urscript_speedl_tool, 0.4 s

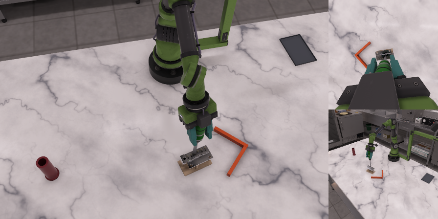R 104 883 424, 15 94 -31, -90 0 -44, 39. Camera 1096, 0 86 50, 100 0 0

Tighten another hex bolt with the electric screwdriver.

speedl(in_tool([-0.002, 0.000, 0.007, 0.00, 0.00, 0.00]), a=5)
rq_move(251)
